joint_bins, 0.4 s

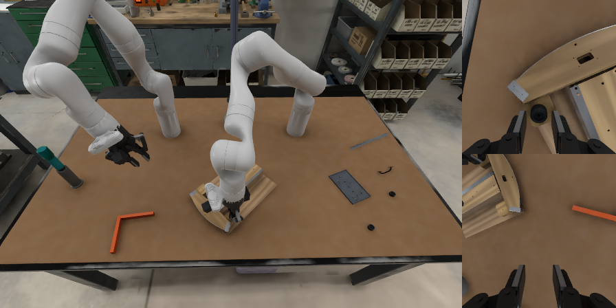R joints -28 19 -19 103 -12 66 38, 430 -330 231, -6 30 -95, 38 -88 -30, 33. L joints 54 58 44 67 -39 70 -121, 559 -21 85, 0 0 -100, -94 -33 0, 31. Camera 879 -33 772, -65 1 -76, 2 100 0

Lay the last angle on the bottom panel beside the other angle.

128 128 128 128 128 128 128 99 128 124 129 124 131 134 126 92
